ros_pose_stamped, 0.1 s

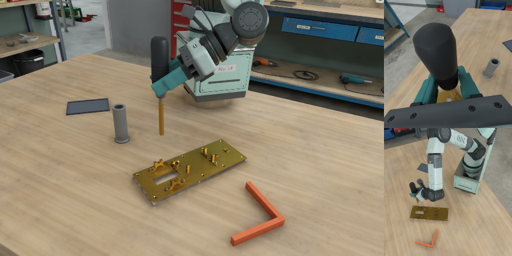R 284 401 260, 83 -12 -54, -15 -99 0, 41. Camera 400 960 506, -28 -80 -53, -95 31 4
pose: {position: {x: 0.2839, y: 0.4007, z: 0.2605}, orientation: {x: 0.876, y: -0.063, z: 0.476, w: 0.036}}
gripper: {position: 0.0414}

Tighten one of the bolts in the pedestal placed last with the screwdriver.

pose: {position: {x: 0.2630, y: 0.4412, z: 0.2467}, orientation: {x: 0.876, y: -0.027, z: 0.481, w: 0.014}}
gripper: {position: 0.0014}
